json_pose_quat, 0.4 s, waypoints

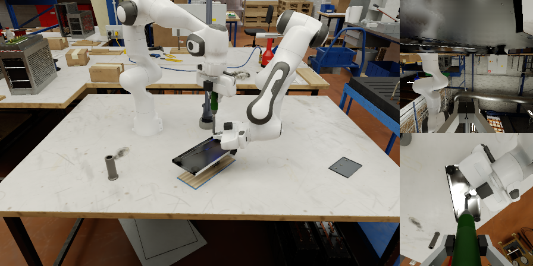R 410 23 362, 0 0 -100, 74 68 0, 31. L 412 34 180, -16 -96 -22, 99 -17 0, 1. Camera 1457 -22 805, -86 -1 -51, -2 100 0
{"right": {"position": [0.410, 0.023, 0.362], "rotation": [0.001, 0.402, 0.916, -0.002], "gripper": 0.031}, "left": {"position": [0.412, 0.034, 0.180], "rotation": [0.404, 0.597, 0.503, -0.478], "gripper": 0.001}}

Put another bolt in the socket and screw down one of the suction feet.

{"right": {"position": [0.409, 0.024, 0.363], "rotation": [-0.001, 0.404, 0.915, -0.002], "gripper": 0.020}, "left": {"gripper": 0.016}}
